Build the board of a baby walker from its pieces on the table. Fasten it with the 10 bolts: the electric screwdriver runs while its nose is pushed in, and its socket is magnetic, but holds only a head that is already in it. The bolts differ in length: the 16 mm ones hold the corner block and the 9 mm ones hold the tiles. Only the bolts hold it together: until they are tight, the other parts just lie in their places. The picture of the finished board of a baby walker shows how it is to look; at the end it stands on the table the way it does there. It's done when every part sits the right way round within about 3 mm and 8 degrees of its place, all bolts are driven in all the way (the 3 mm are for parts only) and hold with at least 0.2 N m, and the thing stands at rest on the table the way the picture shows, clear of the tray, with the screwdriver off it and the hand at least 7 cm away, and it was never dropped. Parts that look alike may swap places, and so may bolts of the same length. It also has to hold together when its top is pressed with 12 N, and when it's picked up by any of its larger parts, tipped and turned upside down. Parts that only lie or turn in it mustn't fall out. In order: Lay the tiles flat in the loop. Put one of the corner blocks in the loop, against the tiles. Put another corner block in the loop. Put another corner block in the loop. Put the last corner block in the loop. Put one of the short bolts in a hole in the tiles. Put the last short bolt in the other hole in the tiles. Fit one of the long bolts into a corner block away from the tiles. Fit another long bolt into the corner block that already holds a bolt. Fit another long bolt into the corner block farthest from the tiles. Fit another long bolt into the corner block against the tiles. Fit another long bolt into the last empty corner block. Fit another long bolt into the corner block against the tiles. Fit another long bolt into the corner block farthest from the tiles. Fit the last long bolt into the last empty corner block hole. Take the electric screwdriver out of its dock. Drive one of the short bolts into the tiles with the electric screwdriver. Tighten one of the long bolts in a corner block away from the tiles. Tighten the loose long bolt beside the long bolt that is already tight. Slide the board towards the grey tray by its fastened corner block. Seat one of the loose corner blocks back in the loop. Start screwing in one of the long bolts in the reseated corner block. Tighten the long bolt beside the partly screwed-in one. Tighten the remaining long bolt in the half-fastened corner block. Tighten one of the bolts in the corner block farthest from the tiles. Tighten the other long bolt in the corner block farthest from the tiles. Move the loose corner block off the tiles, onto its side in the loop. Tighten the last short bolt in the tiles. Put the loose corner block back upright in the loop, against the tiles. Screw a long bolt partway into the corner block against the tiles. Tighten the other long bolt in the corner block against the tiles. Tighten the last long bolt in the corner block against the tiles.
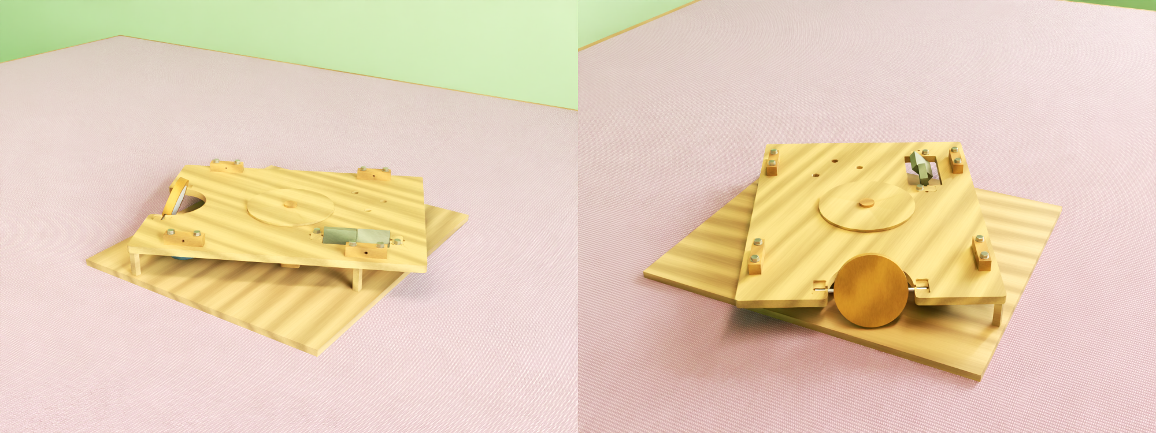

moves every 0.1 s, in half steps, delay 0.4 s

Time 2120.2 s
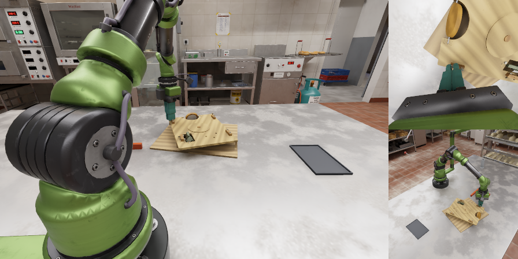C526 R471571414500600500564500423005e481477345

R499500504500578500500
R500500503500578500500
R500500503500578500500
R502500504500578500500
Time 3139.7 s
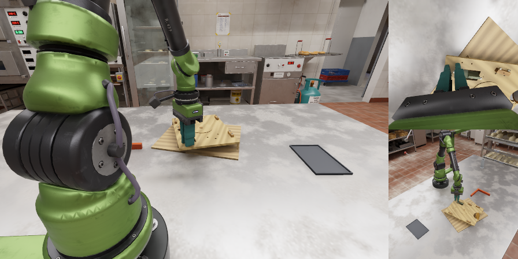C526 R489573368500600500447500585013e471457320

R503500497500464500500
R503500497500464500500
R501500499500462500500
R500500500500462500500
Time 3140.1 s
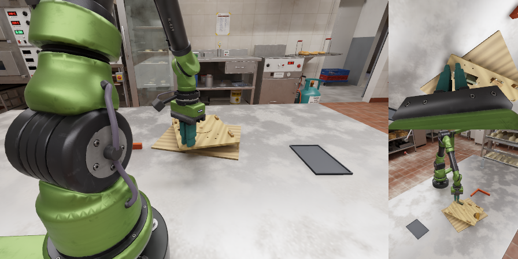C526 R490573367500600500425500567013e473457319

R503500500500464500500
R503500500500464500500
R503500500500462500500
R503500500500462500500
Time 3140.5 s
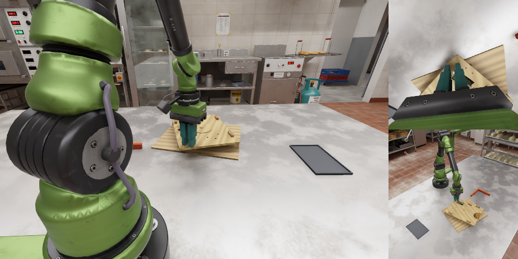C526 R490573367500600500410500543013e475457318

R503500500500462500500
R503500500500466500500
R503500500500474500500
R503500500500482500500
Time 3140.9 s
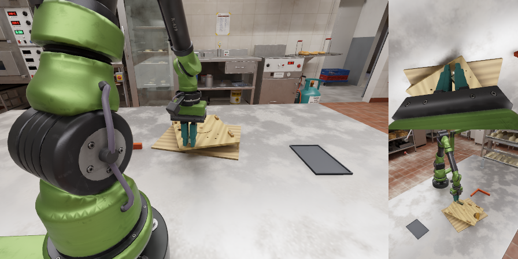C526 R491573367500600500401500517013e476457318

hold
hold
hold
hold
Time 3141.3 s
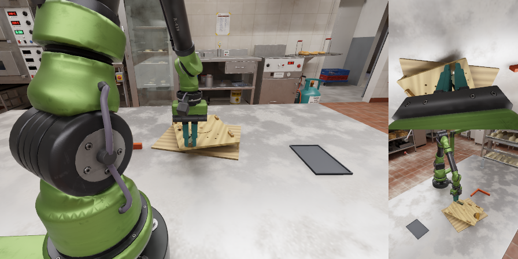C526 R491573367499600500400499495013e477457318

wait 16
R497502500
hold
R497500500
hold
hold
hold
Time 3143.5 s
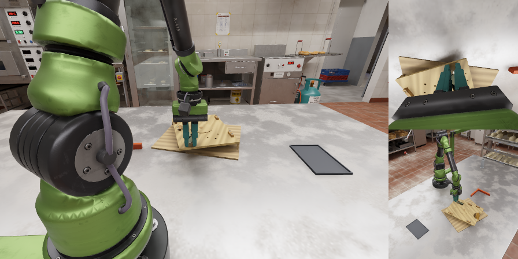C526 R491573367499600500400499493013e477457318

hold
hold
hold
R501500499
R501498499
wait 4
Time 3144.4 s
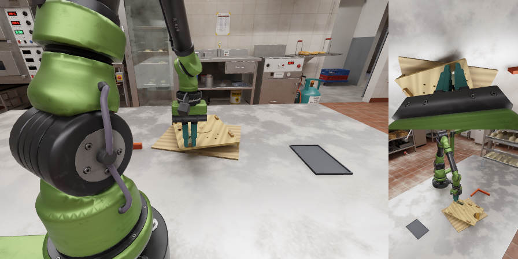C526 R491573367499600500400499493013e477457318

hold
R503500500
R503502500
hold
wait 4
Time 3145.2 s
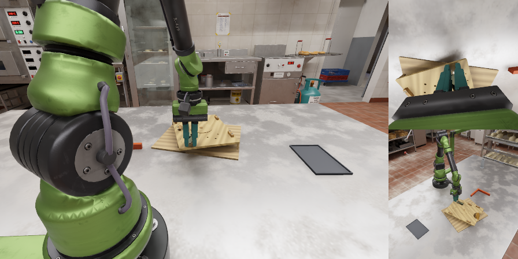C526 R491573367499600500400499492013e477457317

R501500501500500500497
hold
R500500500
hold
hold
R500500500500500500497
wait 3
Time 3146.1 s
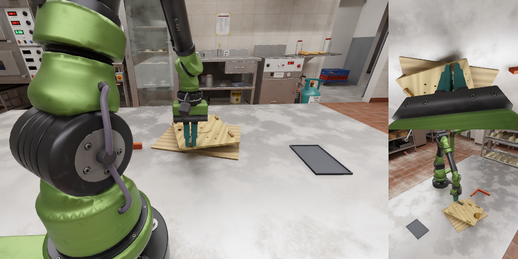C526 R491573367499600500400499493010e477457318

hold
hold
hold
hold
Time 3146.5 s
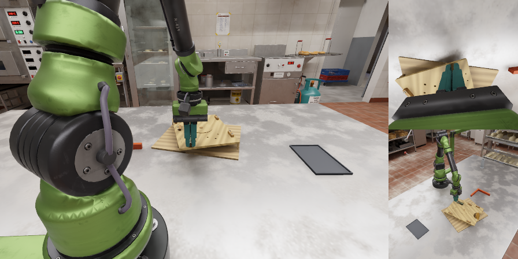C526 R491573367499600500400499493006e477457318

hold
R500500500500500500505
hold
hold
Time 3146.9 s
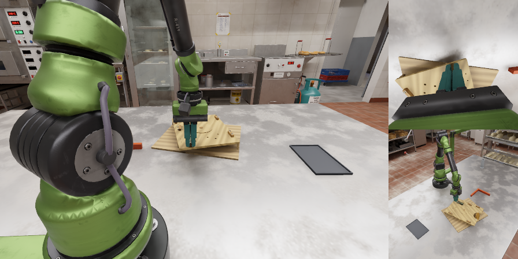C526 R491573367499600500400499493006e477457318

hold
hold
hold
hold
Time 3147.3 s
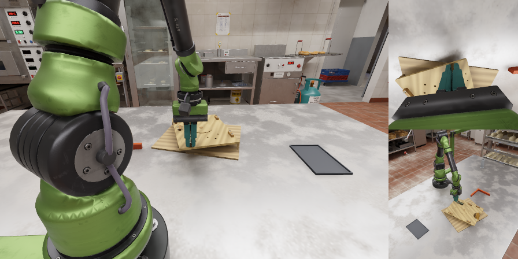C526 R491573367499600500400499493006e477457318

hold
hold
hold
hold
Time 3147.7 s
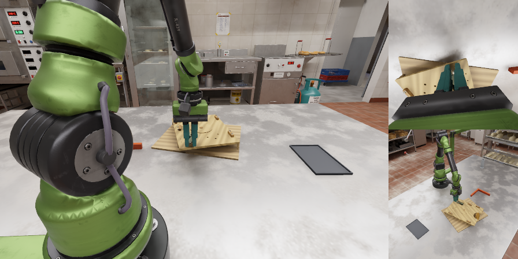C526 R491573367499600500400499493011e477457318

hold
hold
hold
R500498500
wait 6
R500502500
hold
hold
hold
hold
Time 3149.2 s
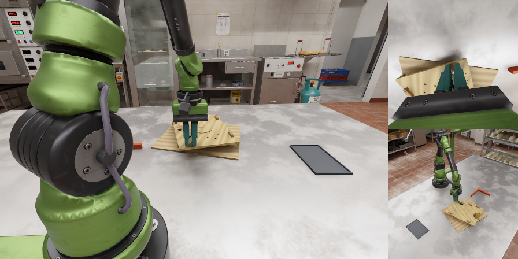C526 R491573367499600500400499493011e477457317

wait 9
R500500500500500500497
hold
hold
hold
hold
R500500500500500500497
hold
hold
hold
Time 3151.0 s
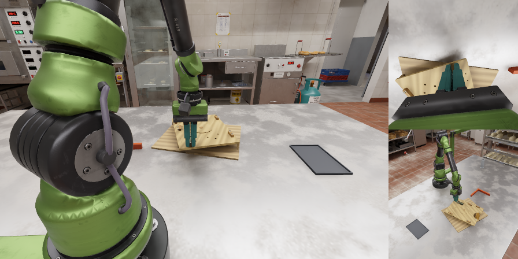C526 R491573367499600500400499493007e477457318

hold
R500500500500500500506
hold
hold
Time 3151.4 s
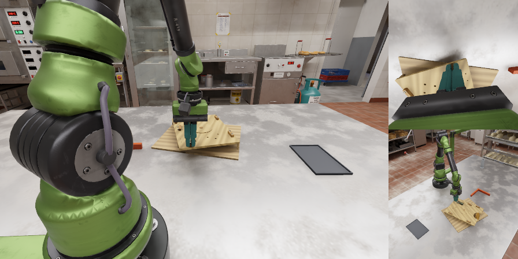C526 R491573367499600500400499493005e477457318

hold
hold
hold
hold
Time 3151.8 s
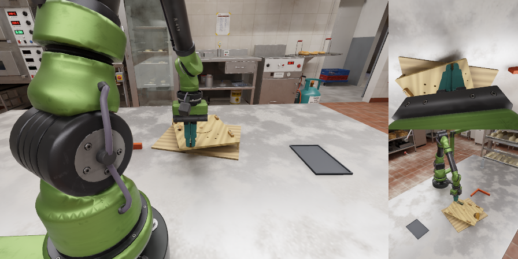C526 R491573367499600500400499493005e477457318

hold
hold
hold
hold
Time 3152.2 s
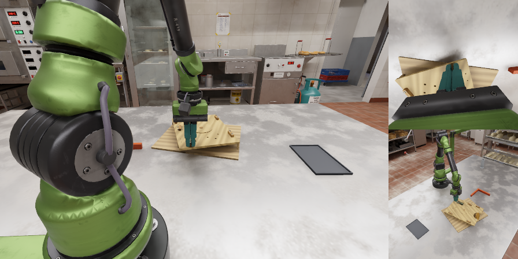C526 R491573367499600500400499493005e477457317

hold
hold
hold
R501502501500502500500
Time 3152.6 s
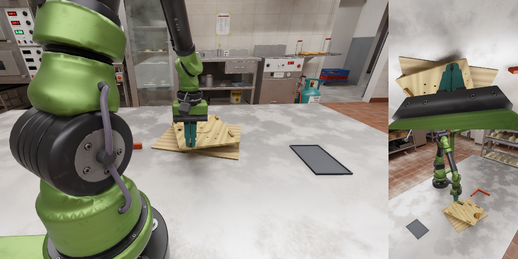C526 R491573367499600500400499493005e477457317

R500502500500508500500
R500502500501516499500
R500502500500524497500
R500502500499528499500
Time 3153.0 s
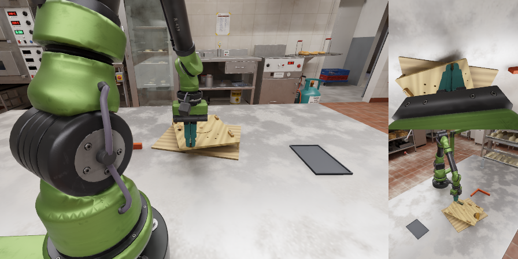C526 R491573367499600500400499493005e477457317

R499502501500532500500
R497502500500532500500
R500502500500532500500
R500502500500532500500
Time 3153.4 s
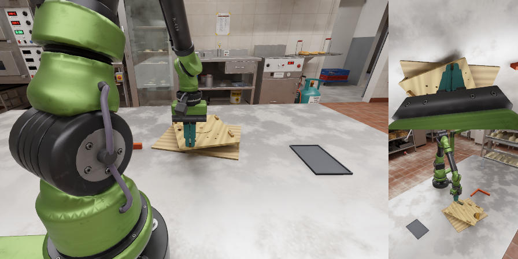C526 R491573367500600500400500503005e477457318

R500502500500532500500
R500502500500532500500
R500502500500532500500
R500502500499532499500
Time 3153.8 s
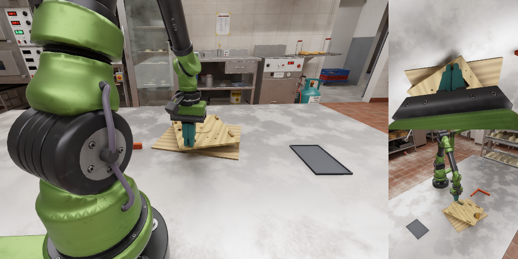C526 R490573367500600500403500526005e475457318

R501502501499532499500
R501502501500532500500
R500502503500532500500
R500502503501532499500
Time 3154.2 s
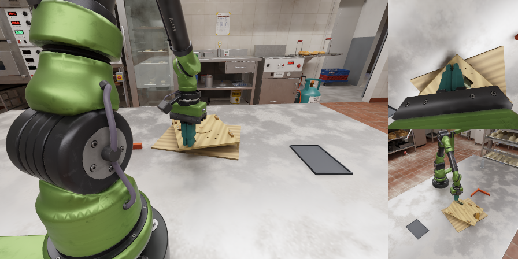C526 R490573367499600500412499547005e474457318

R501502501501532499500
R501502501500532500500
R501502501499532499500
R501502501499534499500
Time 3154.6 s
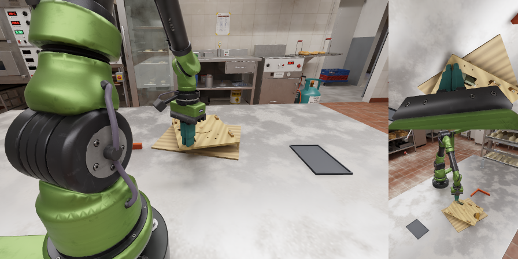C526 R489573368499600500425499566005e473457319

R501502501500532500500
R501502501500532500500
R501502501501532499500
R503502503500530497500
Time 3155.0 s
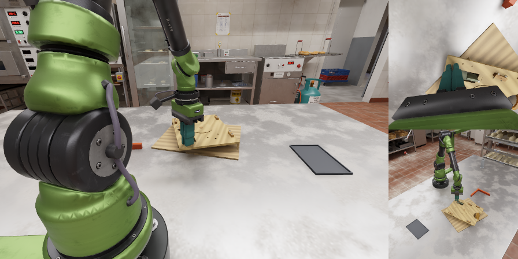C526 R489573368500600500442500582005e472457320

R503502503499524499500
R501502501500516500500
hold
hold
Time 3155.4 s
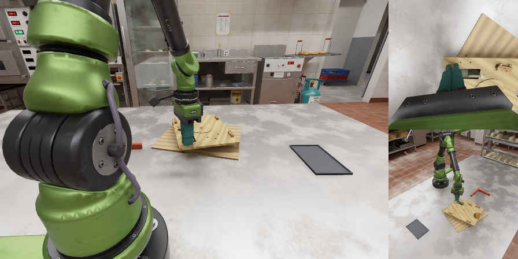C526 R489573368499600500463500593005e471457320

hold
hold
R503502500500500500514
R503502500500500500508
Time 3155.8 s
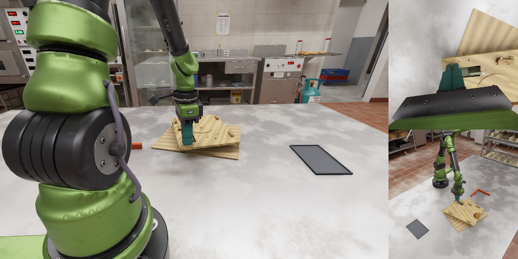C526 R489573369500600500475500597005e470457321

hold
hold
hold
R500502500500500500497
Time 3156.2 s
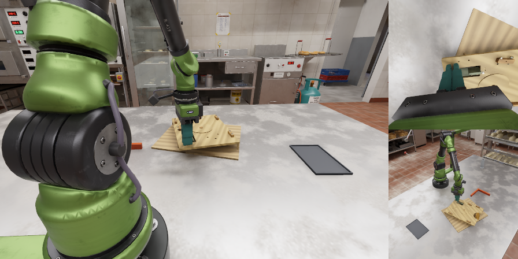C526 R489573369499600500475500597005e470457321

hold
R500500500500496500500
R499498499500488500500
R499498499500476500500
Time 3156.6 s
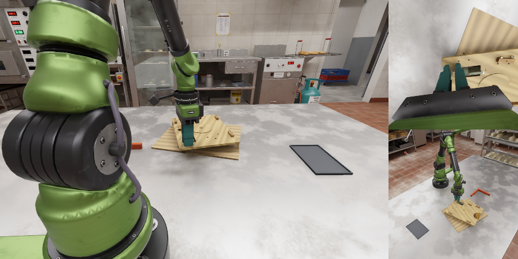C526 R489573369500600500475500597013e470457321

R500500497500468500497
R500500497500464500500
R500500497500462500500
R500500497500462500500
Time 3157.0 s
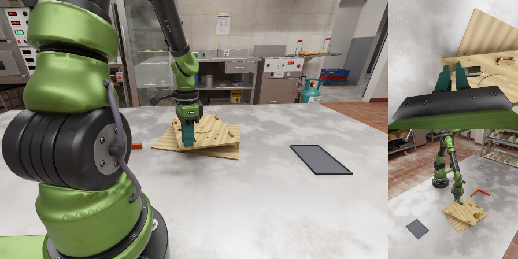C526 R489573369500600500471500596016e470457321

R503500497500462500500
R503500497500462500500
R503500497500462500500
R503498497500462500500
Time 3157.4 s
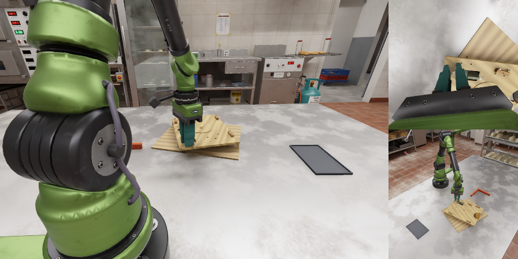C526 R489573368500600500448500585013e471457320

R504498498500462500500
R504500498500464500500
R504500498500464500500
R504500498500462500500
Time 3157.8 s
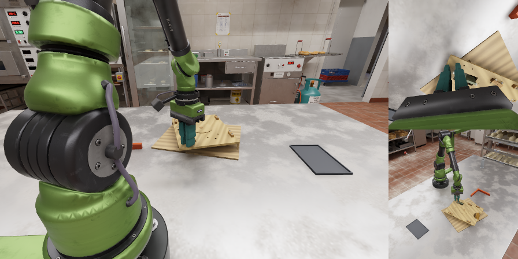C526 R489573367500600500426500567013e473457319

R503502500500462500500
R503502500500464500500
R501500499500464500500
R501498499500462500500
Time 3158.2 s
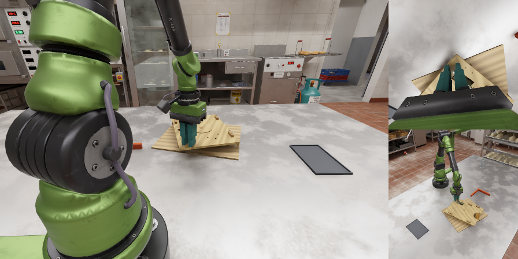C526 R490573367500600500410500544013e474457319

R503500500500462500500
R503502500500468500500
R503502500500476500500
R500500500500486500500
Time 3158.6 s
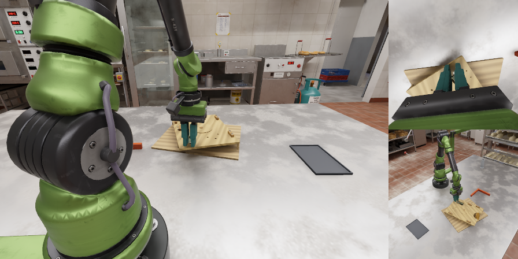C526 R491573367500600500402500518013e475457318

hold
hold
hold
hold
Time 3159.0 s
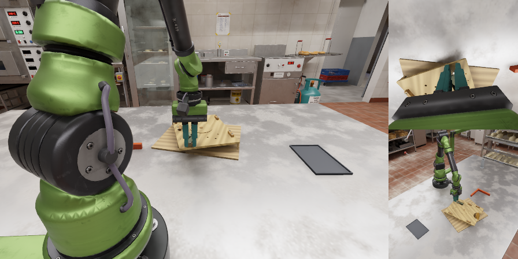C526 R491573367500600500400500494013e477457318

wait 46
R500500500500500500503
R501500501497500500500
R503498500490500499500
hold
R500500500496500499496
hold
hold
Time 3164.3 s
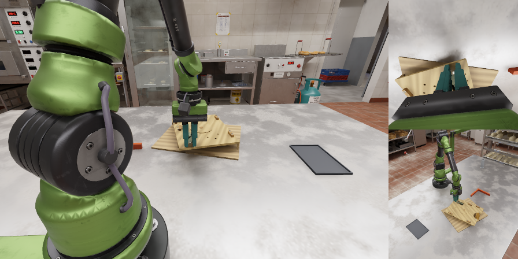C526 R491573367500600499400500492014e477457318

R500500500500500500506
hold
hold
hold
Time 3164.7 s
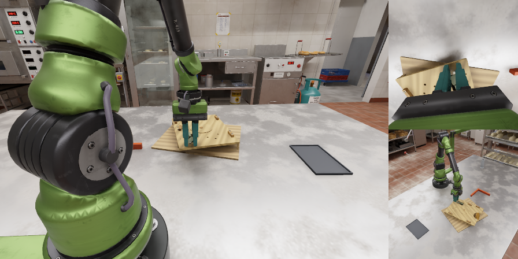C526 R491573367500600495400500492016e477458320

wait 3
R500500500500500500497
hold
R500500500500500500508
hold
R500500500500500500497
hold
hold
R500500500500500500497
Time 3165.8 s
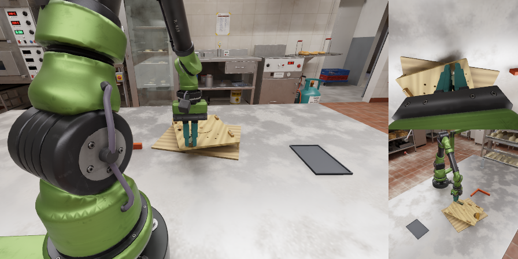C526 R491573367500600495400500492008e477458320

hold
hold
hold
hold
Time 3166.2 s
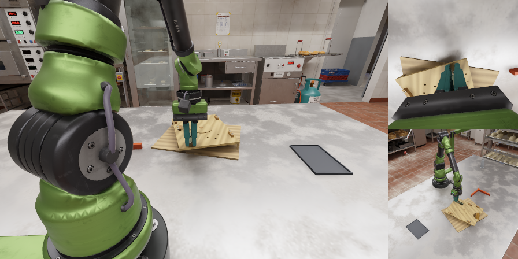C526 R491573367500600495400500492010e477458320

hold
R500502500500506500500
R500502500500514500500
R500502500500524500500
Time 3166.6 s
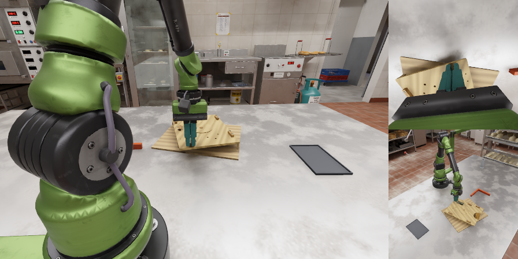C526 R491573367500600495400500492006e477458320

R500500500500532500500
R500500500500536500500
R499500501500538500500
R499500501500538500500
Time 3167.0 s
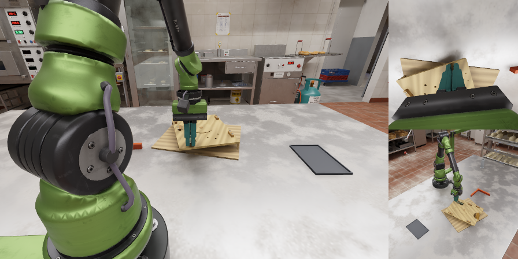C526 R491573367500600495400500497006e477458320

R499500501501540499500
R499500501501540499500
R499500501500538500500
R499500501500538500500e503500500
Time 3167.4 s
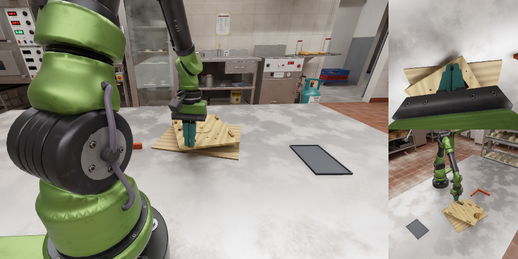C526 R491573367498600495402499521006e476458320

R499500501499538499500
R499500501499538499500
R499500501500538500500
R499500501500538500500
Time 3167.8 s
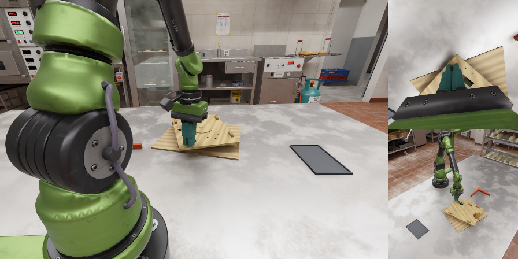C526 R490573367497600496412499548006e475458320

R499500501500536500500
R499500501500536500500
R499500501500538500500
R499500501500538500500
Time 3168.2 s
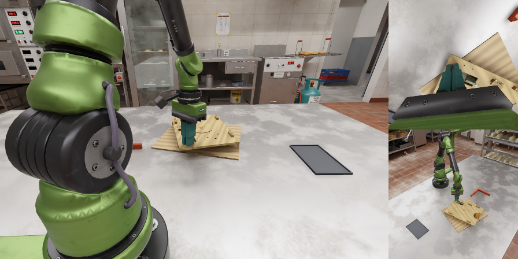C526 R489573368496600496429500571006e474458321

R499500501499538499500
R499500501499532499500
R500502500500524500506
R500502500500514500500
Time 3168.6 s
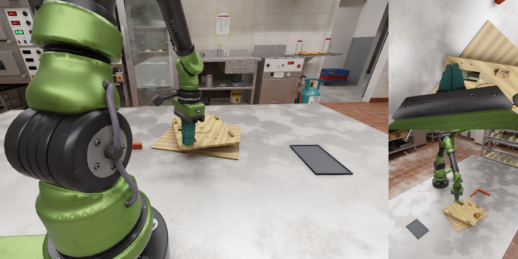C526 R489573368495600497451500587006e473458321

hold
hold
R500500500
R500498500500494500500
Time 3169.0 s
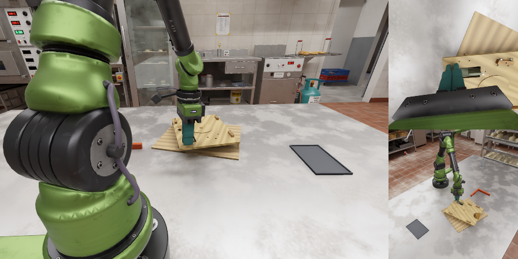C526 R489573369495600499473500596006e472458321

R500498500500486500500
R501500499500476500500
R501500499500468500500
R501500499500464500500
